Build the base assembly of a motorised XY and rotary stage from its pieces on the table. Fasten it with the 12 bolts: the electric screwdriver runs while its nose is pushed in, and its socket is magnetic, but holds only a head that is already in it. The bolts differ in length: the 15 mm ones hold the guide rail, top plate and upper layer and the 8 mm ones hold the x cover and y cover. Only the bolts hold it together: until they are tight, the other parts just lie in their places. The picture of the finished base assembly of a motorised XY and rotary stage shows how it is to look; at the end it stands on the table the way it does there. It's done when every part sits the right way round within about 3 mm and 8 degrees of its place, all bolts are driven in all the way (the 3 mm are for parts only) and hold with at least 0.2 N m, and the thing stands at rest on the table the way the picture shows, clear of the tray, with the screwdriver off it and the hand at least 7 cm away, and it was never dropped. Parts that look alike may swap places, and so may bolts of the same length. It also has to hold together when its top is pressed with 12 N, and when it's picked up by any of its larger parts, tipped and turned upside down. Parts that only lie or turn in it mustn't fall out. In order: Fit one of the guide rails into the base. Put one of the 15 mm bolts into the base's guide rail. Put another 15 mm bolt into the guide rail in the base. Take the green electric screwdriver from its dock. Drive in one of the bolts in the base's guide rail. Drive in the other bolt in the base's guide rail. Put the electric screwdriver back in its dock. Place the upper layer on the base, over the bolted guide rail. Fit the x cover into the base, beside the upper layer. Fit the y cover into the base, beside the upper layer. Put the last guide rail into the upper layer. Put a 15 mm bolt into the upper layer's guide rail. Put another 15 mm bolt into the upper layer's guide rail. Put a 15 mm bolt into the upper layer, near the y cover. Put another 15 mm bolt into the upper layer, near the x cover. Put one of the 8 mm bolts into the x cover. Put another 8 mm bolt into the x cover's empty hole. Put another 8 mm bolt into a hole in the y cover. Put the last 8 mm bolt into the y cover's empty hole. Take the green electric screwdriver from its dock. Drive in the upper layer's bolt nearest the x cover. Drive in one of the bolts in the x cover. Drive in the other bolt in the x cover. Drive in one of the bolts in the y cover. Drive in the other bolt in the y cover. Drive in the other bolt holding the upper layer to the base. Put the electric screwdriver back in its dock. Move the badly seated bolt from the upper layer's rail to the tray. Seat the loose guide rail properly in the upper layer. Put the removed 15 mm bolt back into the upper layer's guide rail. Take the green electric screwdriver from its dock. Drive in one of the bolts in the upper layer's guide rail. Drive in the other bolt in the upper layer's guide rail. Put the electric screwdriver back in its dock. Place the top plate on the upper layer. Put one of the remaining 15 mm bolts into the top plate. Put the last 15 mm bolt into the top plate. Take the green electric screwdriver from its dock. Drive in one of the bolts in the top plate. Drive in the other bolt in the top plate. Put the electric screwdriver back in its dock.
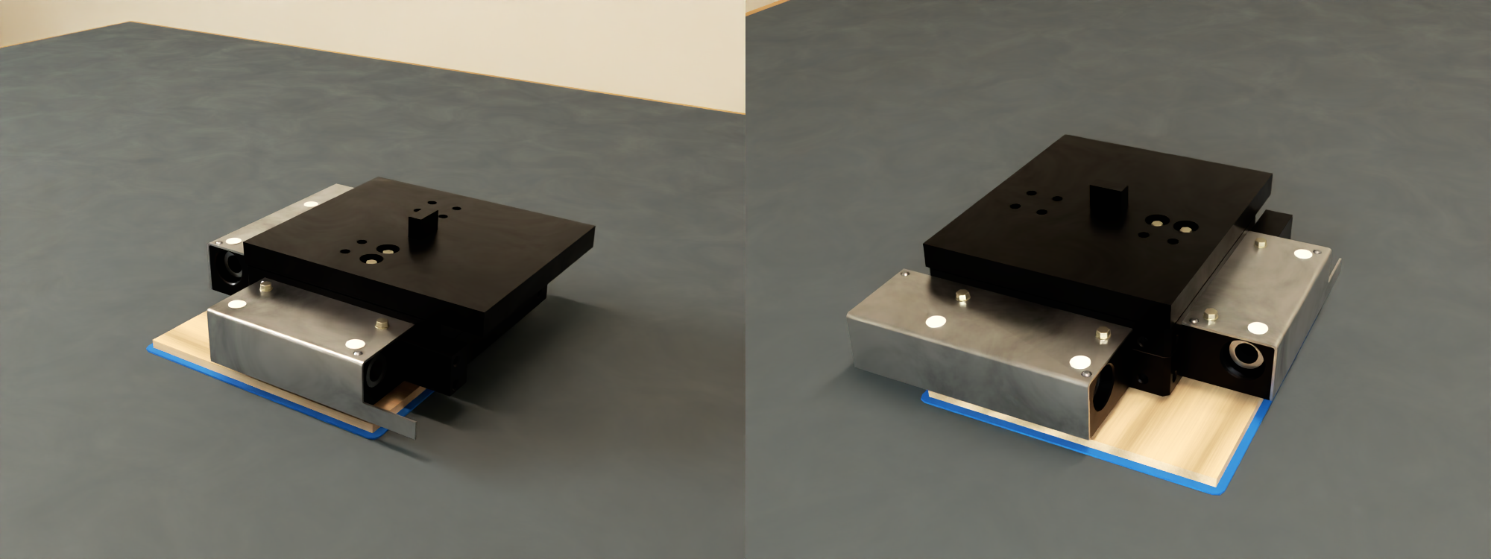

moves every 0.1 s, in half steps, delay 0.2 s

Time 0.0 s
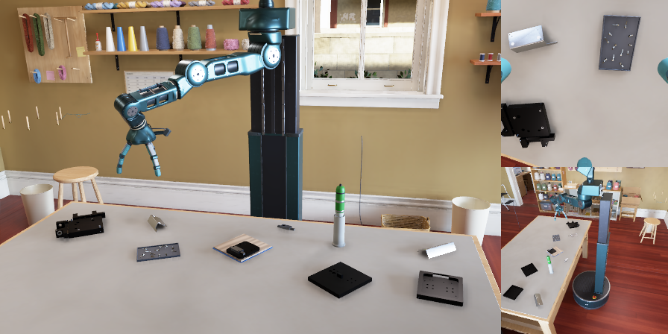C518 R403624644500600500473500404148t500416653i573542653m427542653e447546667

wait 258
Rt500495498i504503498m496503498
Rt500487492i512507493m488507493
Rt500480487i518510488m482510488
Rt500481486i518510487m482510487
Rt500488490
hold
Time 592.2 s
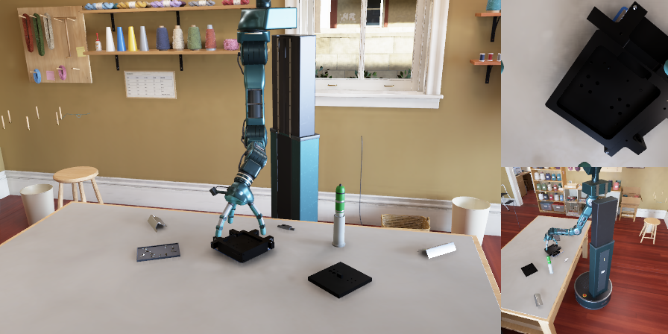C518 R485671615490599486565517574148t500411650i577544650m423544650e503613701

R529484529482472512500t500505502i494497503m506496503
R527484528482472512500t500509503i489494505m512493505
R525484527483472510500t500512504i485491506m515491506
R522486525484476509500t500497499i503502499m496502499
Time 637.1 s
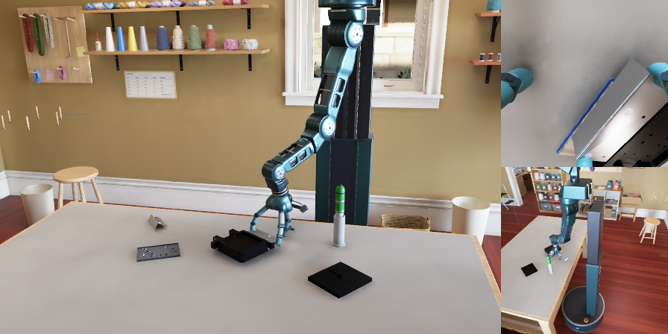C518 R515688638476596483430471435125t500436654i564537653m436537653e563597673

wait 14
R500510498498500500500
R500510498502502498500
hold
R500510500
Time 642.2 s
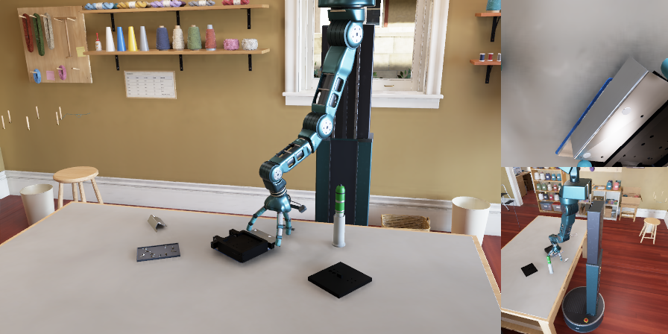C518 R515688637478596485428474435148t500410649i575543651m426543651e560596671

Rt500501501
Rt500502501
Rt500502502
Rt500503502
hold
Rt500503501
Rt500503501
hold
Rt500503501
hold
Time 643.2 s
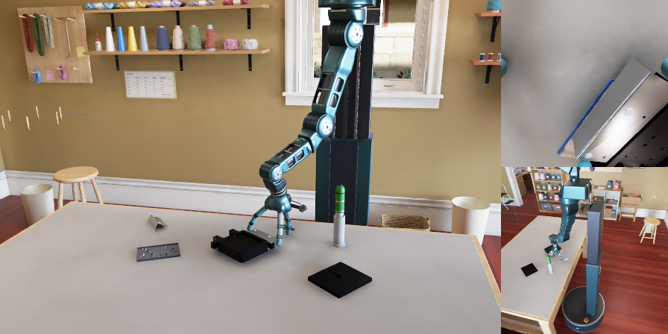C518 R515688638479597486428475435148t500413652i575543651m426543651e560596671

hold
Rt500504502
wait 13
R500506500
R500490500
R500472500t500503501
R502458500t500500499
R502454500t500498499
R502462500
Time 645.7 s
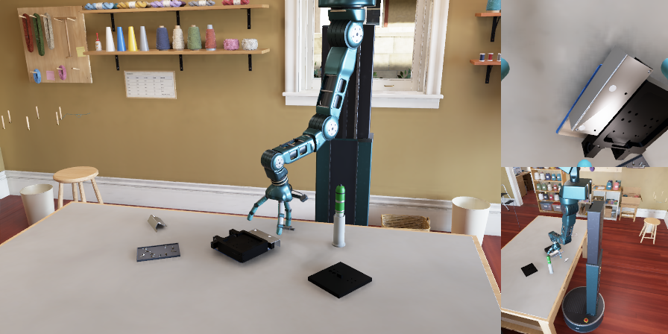C518 R516678638477596484429472435148t500415652i575543651m426543651e566599675

hold
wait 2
R500500500
hold
hold
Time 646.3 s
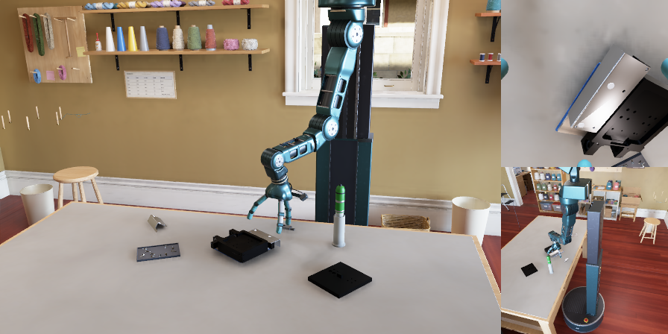C518 R515677638477596484429472436148t500414652i575543651m426543651e566599676

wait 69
Rt500501500i499499500m501500500
R491488498500496502500
R480474492503490505500t500503501i498499501
R462454485506484509500m502499501
R448440478508478511500i497498501m503498501
R439432472507476515500t500503501i495497502m506497502
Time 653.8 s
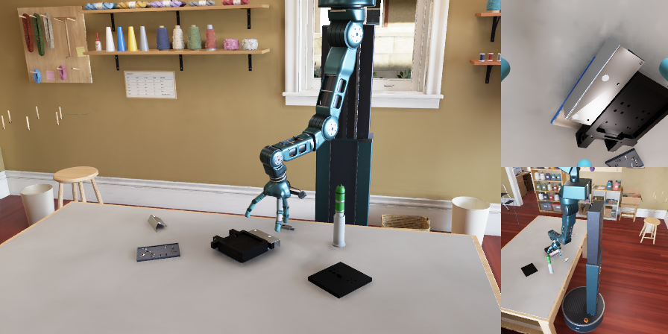C518 R513674637475596485433471432148t500416652i573542652m426542651e565598675

R434430469506474517500t500508502i488493504m512493504
R434432467506474517500t500516504i479488505m522488505
R432430467506474519500t500520504i473484504m527484504
R434428469508474519500t500521502i473484501m527484501
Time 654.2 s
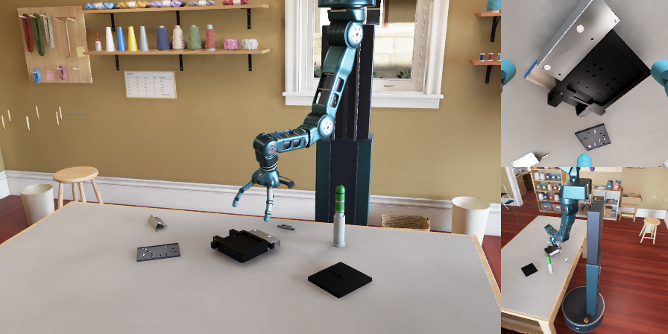C518 R500660631468593484449469420135t500422654i565538655m435537655e560596670

R435426471510472518500t500516499i480489498m519489498
R437422472511472516500t500485495i522513495m477513495
R437420474513474514500t500487496i514508496m486508496
R440416478515474511500t500500497i510506496m490506496
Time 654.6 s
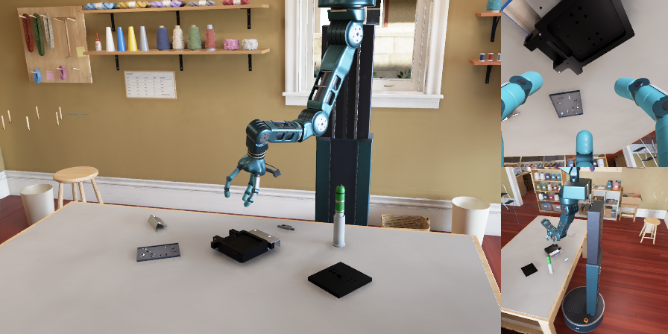C518 R486645625460590482469469410075t500446656i536521657m464521656e554591664

R443418481517474511500t500500498i508505497m492505497
R446420485517476511500t500494499i511506499m489506499
R450424486514478509500t500497500i502501500m498501500
R459440488510482508500t500499500i501501500m499501500
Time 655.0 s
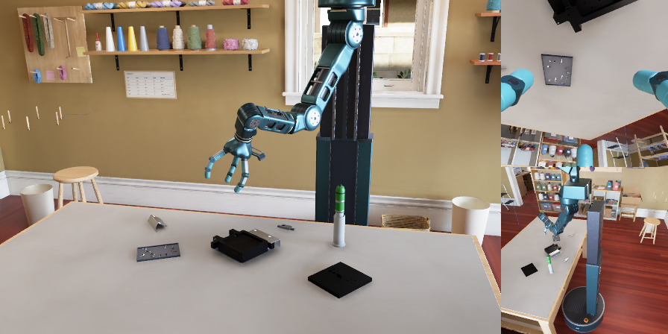C518 R474628620456588484489477403111t500435653i555532653m445532653e547585657

R467458490506488507500t500498500i502501500m498501500
R483480495503494504500
R493492497
hold
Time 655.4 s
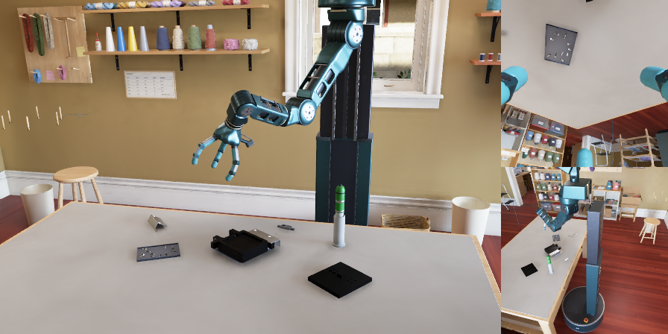C518 R466616618454587484501483401121t500430653i559534653m440534653e541579652

hold
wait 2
R502500498500498500500 B499500504
R507500492 B498500509
R513500485500496500500 B496500516
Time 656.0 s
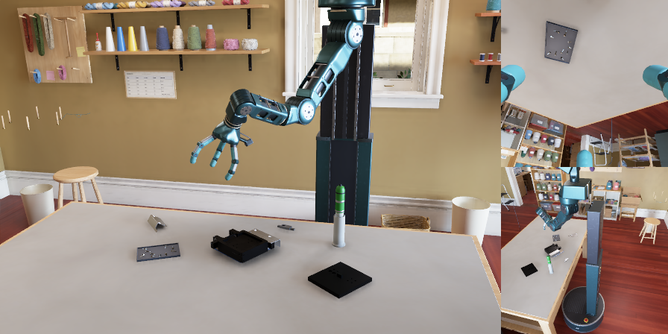C518 R465616618454587484502483401124t500429653i561535653m439535653e541578652

R518500480500496502500 B495500522
R522500476500494500500 B493500528
R522498476500494500500 B492500534
R523498476500494500500 B491500540
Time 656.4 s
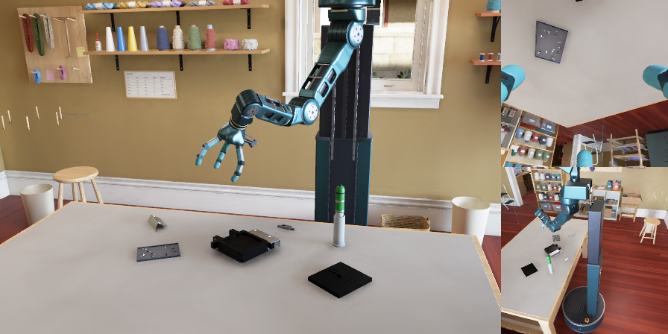C518 R471616612455587481508483402124t500429653i561535653m439535653e545578651

R524500479500494500500 B490500546
R522500482500494500500 B488499550
R521500483500494500500 B487499555
R522500486500496500500 B486499560
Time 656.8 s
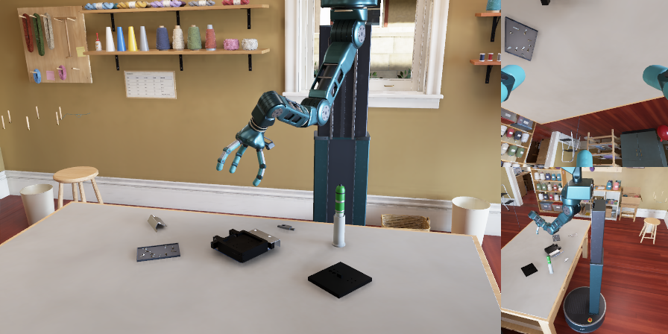C518 R489616599458587475522483404124t500429653i561535653m439535653e555579648

R520500488500496500500 B485499564
R521500487500496500500 B483499568
R521500490500496500500 B482499572
R522498491500496500500 B482499576
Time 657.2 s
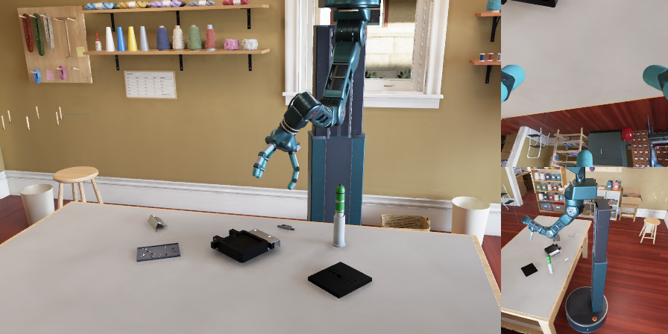C518 R515616586464587467541483410124t500429653i561535653m439535653e569579648

R520498494500496500500 B481499580
R519500493500496500500 B481498583
R516500495500496500500 B480498585
R516500498 B480498587
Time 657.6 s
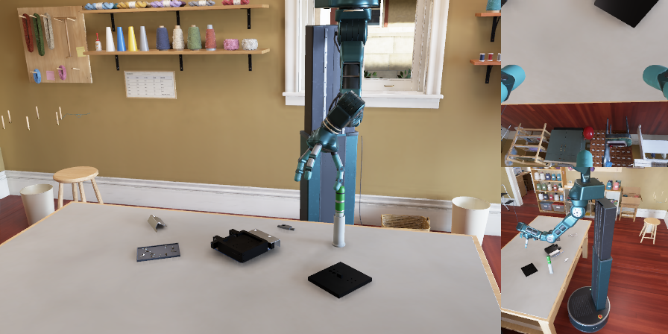C518 R549616579473587459562483423124t500429653i561535653m439535653e586579651

R509500500500498500500 B479498587
R509500500 B478498590
R506500502498498499500 B478498590
R506498502 B479498591
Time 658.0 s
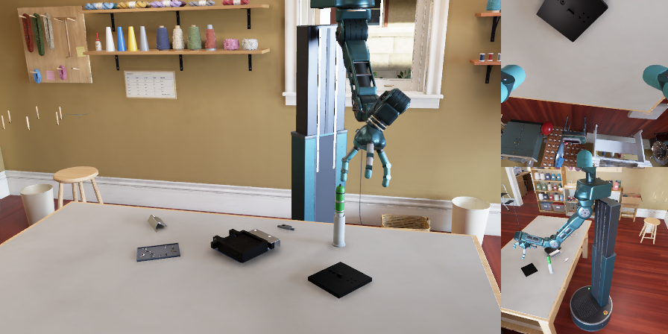C518 R587616580484587454580484442124t500429653i561535653m439535653e604579661

B479498590
B478498590
B478498590
B479498590
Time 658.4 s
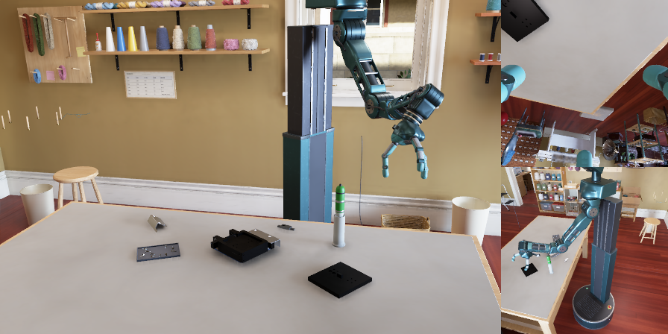C518 R624616593498587451592483466124t500429653i561535653m439535653e618580675

R497500500 B480498588
R493500497 B480498584
R489500492500502500500 B480498582
R487500490 B481498579
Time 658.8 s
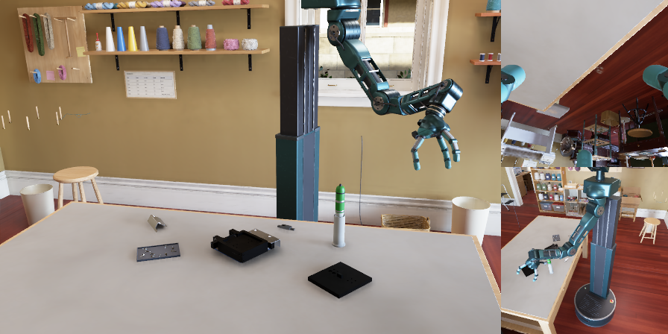C518 R654616614510587452598483490124t500429653i561535653m439535653e628580692

R488500492500502500500 B482498577
R489500491500502500500 B483498573
R489500488500504500500 B484498570
R487500486 B484498565
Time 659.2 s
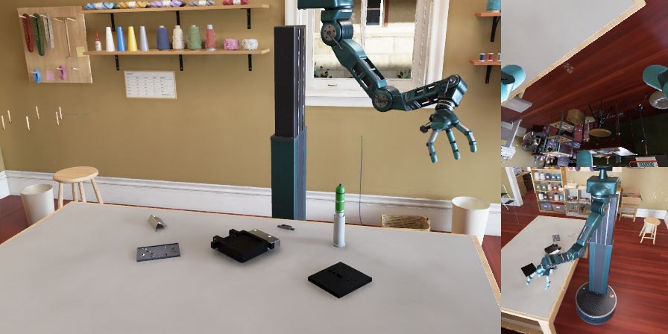C518 R673616637521587455598483512124t500429653i561535653m439535653e631580708

R487500484500504500500 B485498561
R484500481500504500500 B487499555
R485500479500504500500 B489499551
R484502478500504500500 B489499546
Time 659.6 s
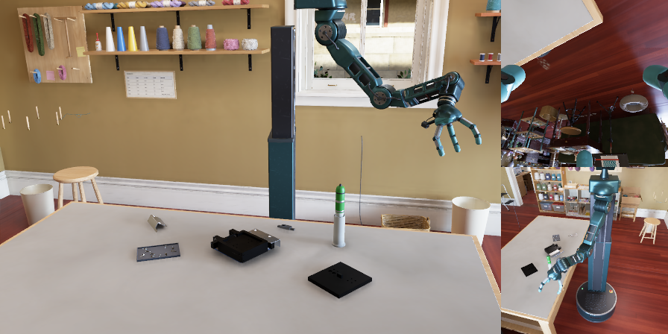C518 R685616657528587459594483528124t500429653i561535653m439535653e632579720

R488502480500504500500 B490499542
R487500479500506500500 B492499536
R486500477500506500500 B494499530
R485500474500506500500 B495499524
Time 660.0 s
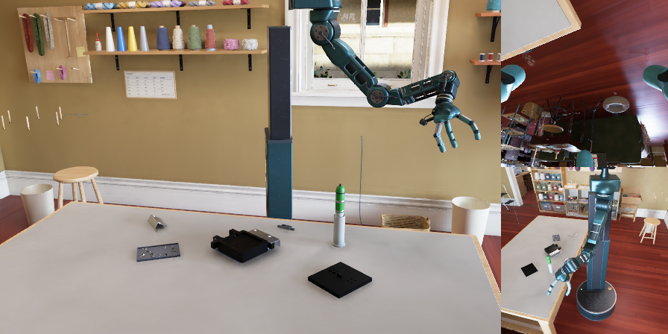C518 R690616670532587462591483538124t500429653i561535653m439535653e630579728

R485500472500506500500 B496499518
R486500472500506500500 B497499512
R484500471500506500500 B498499506
R484500473500506500500 B497499499
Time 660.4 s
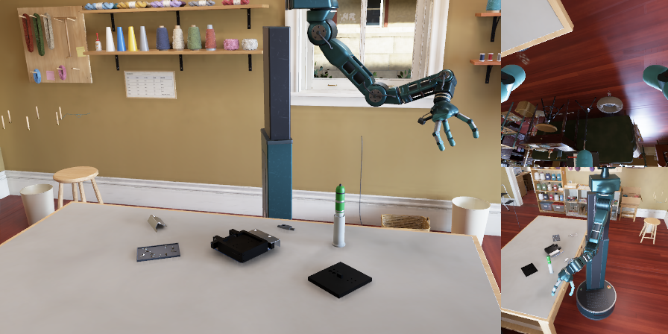C518 R690616675533587463590483540124t500429653i561535653m439535653e629579731

R482500471500506500500 B491499492
R479500468500506500500 B482499482
R471498463500508500500 B473500471
R462494456500510500500 B466501458
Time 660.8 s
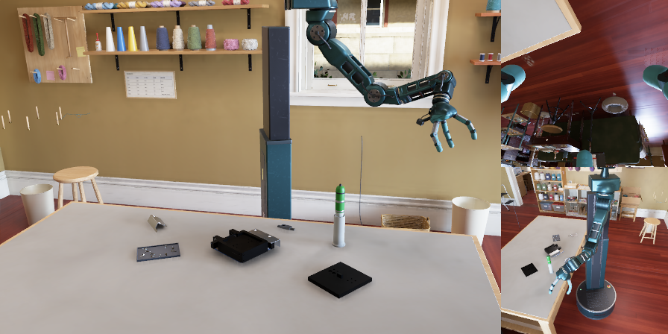C518 R686616670532587462591483537124t500429653i561535653m439535653e626578728

R458494452500510500500 B458502450
R463498456500510500500 B451502444
R468500468500508500500 B445503439
R473498477500506500500 B440504433
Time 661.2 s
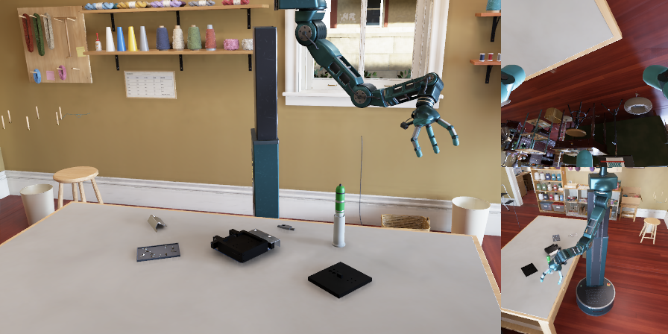C518 R659616650525587458596484524124t500429653i561535653m439535653e609577717

R474498480500506498500 B434505428
R475498485500504498500 B430506426
R479498490500504500500 B426507424
R485496494 B425507424
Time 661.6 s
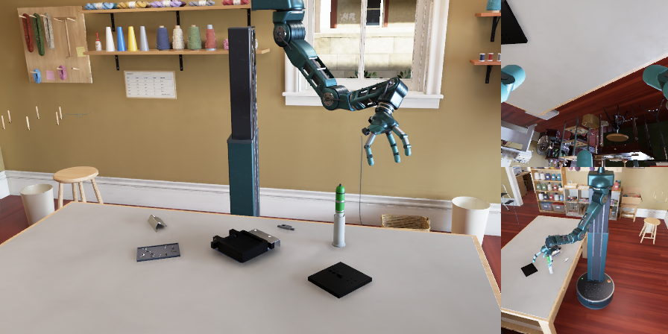C518 R610616628516587454599483502124t500429653i561535653m439535653e576577705

B424507426
R501498504 B424507427
R506498506 B425507429
R509498507 B427506432
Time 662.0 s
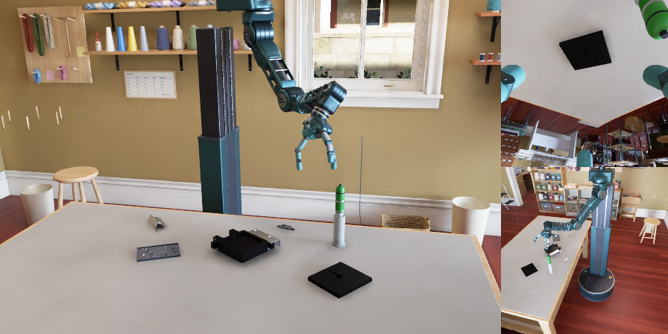C518 R548616617505587452596483479124t500429653i561535653m439535653e533576700

R514500507498498501500 B430506436
R521500505498496501500 B433505439
R522500506500496500500 B439505444
R528500506500496500500 B444504449
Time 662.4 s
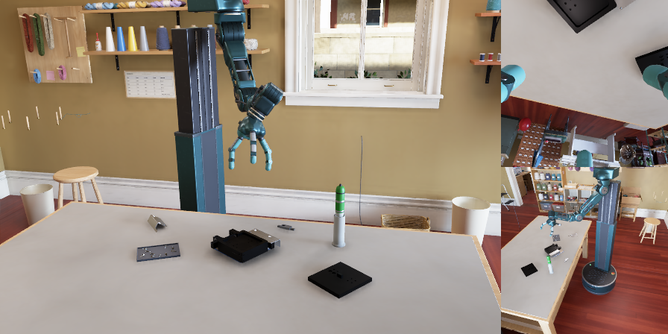C518 R491616622495587451590483461124t500429653i561535653m439535653e493577706

R529500507500496500500 B450504455
R535502504500494500500 B457503462
R537500504500494500500 B465502470
R541502502500494500500 B473502478
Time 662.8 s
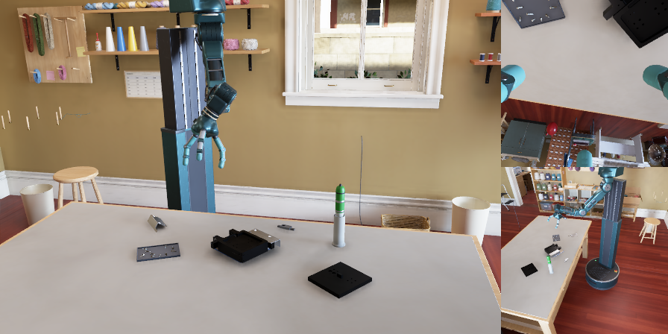C518 R452616634489587452585483449124t500429653i561535653m439535653e465577717

R547502501501494501500 B480502485
R547502501501492501500 B489501493
R547500500500492500500
R540502498500494500500
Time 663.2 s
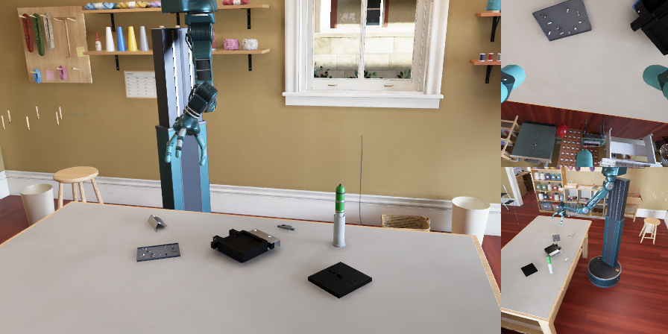C518 R438616643487587453582483446124t500429653i561535653m439535653e453578725

R526502498
R506502500
hold
R493498501
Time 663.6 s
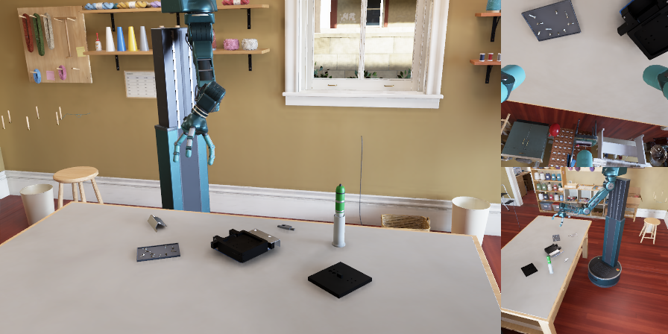C518 R446616644489587452585483450124t500429653i561535653m439535653e456578726

hold
R503500500
R506500500
R506500500500498500500
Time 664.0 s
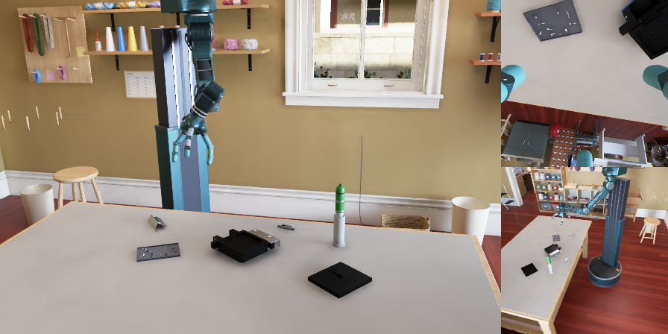C518 R445616644489587452585483450124t500429653i561535653m439535653e456578726

R500500500500500500500
hold
hold
hold
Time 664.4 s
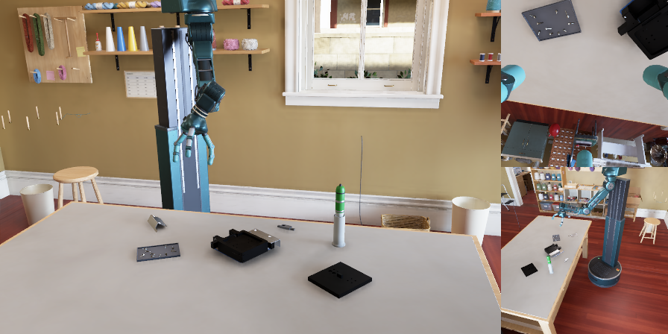C518 R445616644489587452585483450124t500429653i561535653m439535653e456578726

R500500500
hold
hold
hold
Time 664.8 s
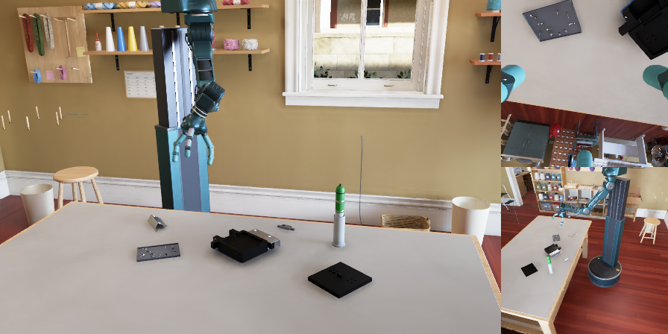C518 R445616644489587452585483450124t500429653i561535653m439535653e456578726

hold
hold
R500508500
R500524500e500524500
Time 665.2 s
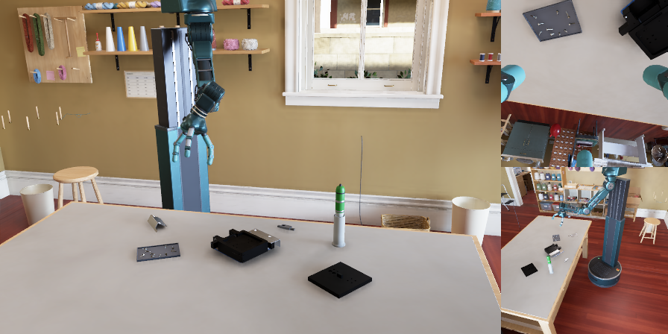C518 R445616644489587452585483450124t500429653i561535653m439535653e456578726

R500542500e500546500
R500552500e501560499
R501552499e500558497
R500546500e500554497
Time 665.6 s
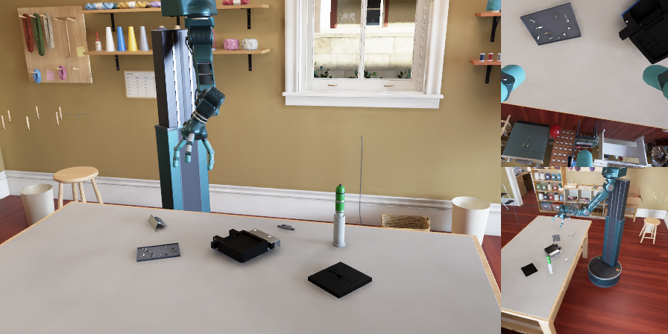C518 R445622644489587452585483450124t500429653i561535653m439535653e456582726

R501532501e500540497
hold
hold
hold
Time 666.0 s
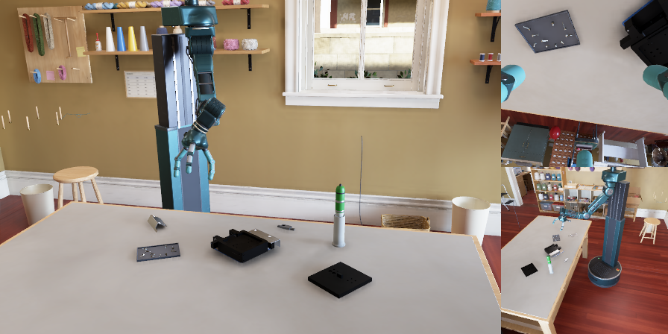C518 R445631644489587452585483450124t500429653i561535653m439535653e456592726

hold
R500502500
hold
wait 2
R496504504501498501500
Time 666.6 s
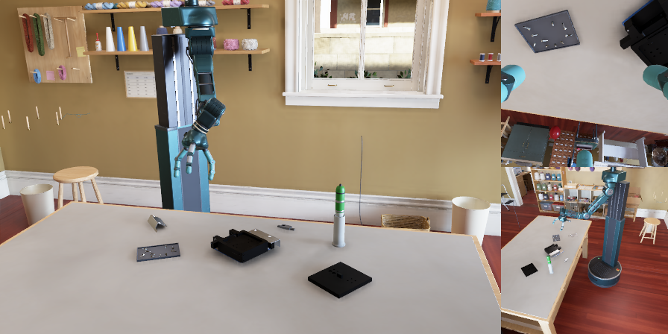C518 R445631644489587452585483450124t500429653i561535653m439535653e456593726

R486512511504492504500
R473522520508486509500
R462534527511480514500
R455542534514476517500
R451548538515474519500
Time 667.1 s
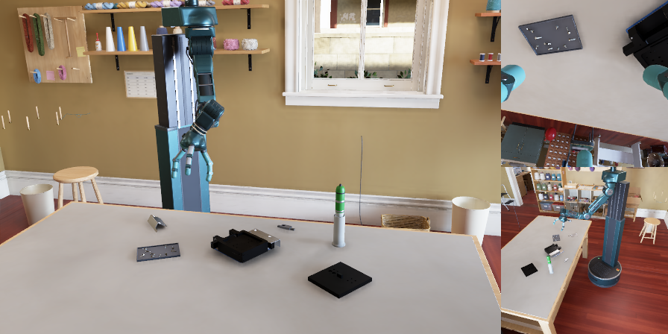C518 R442633646489588454588487454124t500429653i561535653m439535653e455594728

R449548540515474519500
R448548541515474519500
R448548541515474519500
R451548541516474520500
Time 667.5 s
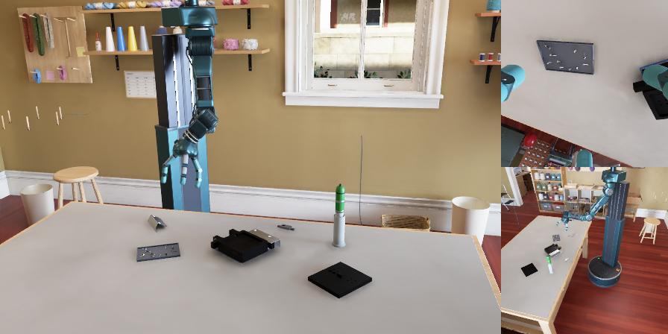C518 R433642653485591461595503470124t500429653i561535653m439535653e451601735

R451548541516472520500
R449548540515472519500
R449548540515474519500
R449548540515474519500
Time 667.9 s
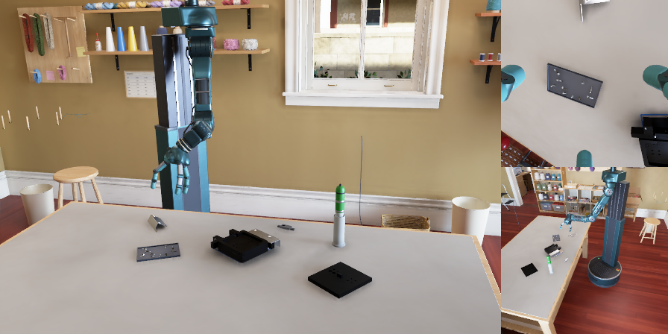C518 R422652662479593469598518490124t500429653i561535653m439535653e448607744

R449550540515474519500
R448550538515472519500
R449550540515472519500
R449548540515474519500
